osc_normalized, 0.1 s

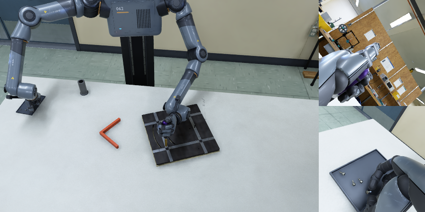R 375 -577 16, 14 -17 -97, -99 -12 -12, 2, tips 17 33 108, 25 59 109, 6 44 75, -13 40 67. L 677 65 184, 25 -94 24, -93 -30 -21, 0, tips 70 -94 79, 25 -47 84, 6 -35 72, -13 -37 72. Base. Camera 1411 43 1087, -69 5 -73, 7 100 0

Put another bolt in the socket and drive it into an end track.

[-0.012, -0.005, -0.007, 0.000, 0.000, 0.000, 0.96, 0.000, 0.000, 0.000, 0.000, 0.000, 0.000, 0.000, 0.000, 0.000, 0.000, 0.000, 0.000, 0.000, 0.000, 0.000, 0.000, 0.000, 0.000, 1.00, 0.000, 0.000, 0.000, 0.000, 0.000, 0.000, 0.000, 0.000, 0.000, 0.000, 0.000, 0.000, 0.000, 0.000, 0.000]
